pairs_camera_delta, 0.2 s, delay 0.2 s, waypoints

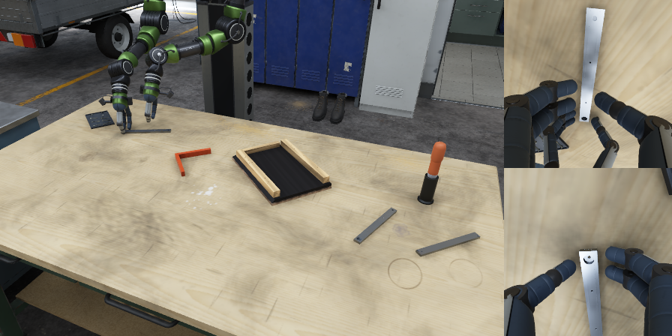R -516 -159 1668, 1 89 46, -3 -46 89, 32, tips 0 -22 142, 12 28 145, -12 26 144. L -411 -201 1645, -20 82 54, 3 56 -83, 19, tips 0 16 140, 12 -20 143, -12 -21 144. Base. Camera 764, 0 -85 -53

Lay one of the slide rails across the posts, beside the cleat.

R: position x=+2 y=+11 z=+9 rotation rx=+0.2 ry=+0.1 rz=-0.3 grip=-5 thumb thumb_x=+0 thumb_y=+3 thumb_z=-5 index index_x=+0 index_y=-4 index_z=-5 middle middle_x=+0 middle_y=-3 middle_z=-5 | L: position x=+0 y=+0 z=+1 rotation rx=+0.2 ry=+0.4 rz=+0.1 grip=+22 thumb thumb_x=+0 thumb_y=+14 thumb_z=+5 index index_x=+0 index_y=-9 index_z=+3 middle middle_x=+0 middle_y=-8 middle_z=+3 | base forward=+0 left=+0 turn_left=+0.0
